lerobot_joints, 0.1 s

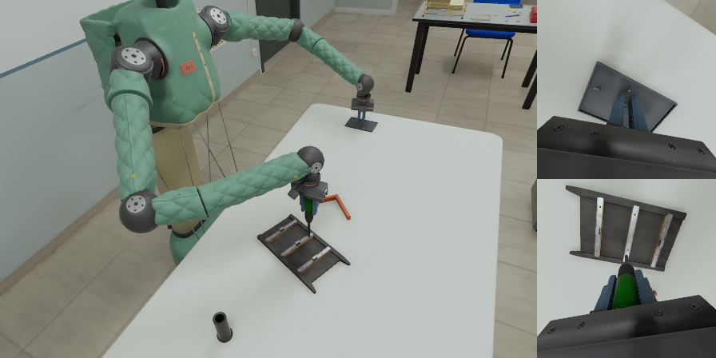R joints 56 48 -65 104 68 -94 -40, 749 -258 159, -1 0 -100, -100 0 1, 31. L joints 44 68 -66 92 72 -71 125, 694 583 15, 0 0 -100, 98 21 0, 9. Torso joints 766. Camera 1070 -1028 1011, -40 65 -65, 88 46 -8
{"right_j1.pos": 55.7, "right_j2.pos": 48.2, "right_j3.pos": -64.6, "right_j4.pos": 104.5, "right_j5.pos": 68.2, "right_j6.pos": -93.9, "right_j7.pos": -39.6, "right_grip.pos": 28, "left_j1.pos": 43.7, "left_j2.pos": 68.4, "left_j3.pos": -65.9, "left_j4.pos": 92.4, "left_j5.pos": 72.3, "left_j6.pos": -71.2, "left_j7.pos": 125.5, "left_grip.pos": 8, "t1.pos": 765.8}

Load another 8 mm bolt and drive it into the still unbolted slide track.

{"right_j1.pos": 55.5, "right_j2.pos": 48.2, "right_j3.pos": -64.7, "right_j4.pos": 104.5, "right_j5.pos": 67.7, "right_j6.pos": -93.4, "right_j7.pos": -39.6, "right_grip.pos": 0, "left_j1.pos": 43.7, "left_j2.pos": 68.4, "left_j3.pos": -65.8, "left_j4.pos": 92.4, "left_j5.pos": 72.3, "left_j6.pos": -71.2, "left_j7.pos": 125.5, "left_grip.pos": 9, "t1.pos": 765.5}
